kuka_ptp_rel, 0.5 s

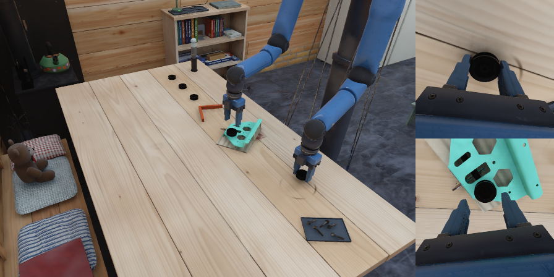R joints -19 14 74 0 -88 5, 497 -74 107, 0 1 -100, -24 97 0, 58. L joints 14 -2 79 0 -76 -5, 393 295 25, 1 0 -100, -17 99 0, 50. Torso joints 819. Base. Camera 1181 918 891, -39 -70 -60, -88 48 1

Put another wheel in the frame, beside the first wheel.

R: PTP_REL {A1 0.01, A2 0.14, A3 -0.25, A4 0.00, A5 0.08, A6 -0.01}
L: PTP_REL {A1 -2.33, A2 -2.78, A3 12.45, A4 -0.13, A5 -10.13, A6 -10.19}
L: GRIP(40.0)
